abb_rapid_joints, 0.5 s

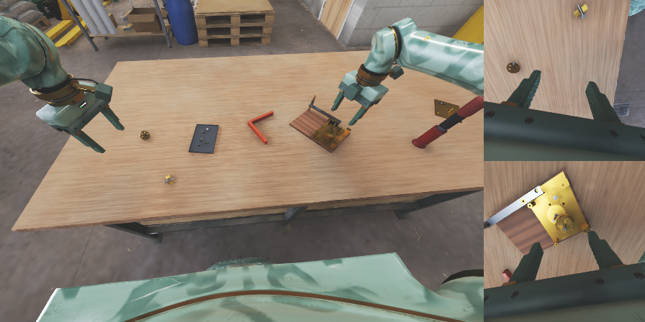R joints 103 55 -97 79 -119 101 61, 572 -390 131, 0 0 -100, -93 -37 0, 70. L joints 100 62 -83 107 130 -117 -24, 490 320 183, 0 0 -100, -95 32 0, 70. Torso joints 248. Base. Camera 175 -6 508, 54 -5 -84, -9 -100 0
T_ROB_R: MoveAbsJ [103.3,54.7,-97.4,78.7,-119.2,101.2,60.7], vmax, fine, tool0;
T_ROB_R: g_MoveTo 69.9;
T_ROB_L: MoveAbsJ [99.7,61.8,-82.8,107.0,130.0,-117.4,-23.8], vmax, fine, tool0;
T_ROB_L: g_MoveTo 70.1;
Set_torso [247.8];
Set_base [0.0,0.0,0.0];

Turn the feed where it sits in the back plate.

T_ROB_R: MoveAbsJ [102.4,51.8,-99.0,71.7,-116.6,99.7,41.8], vmax, fine, tool0;
T_ROB_R: g_MoveTo 7.7;
Set_base [0.0,0.1,0.0];
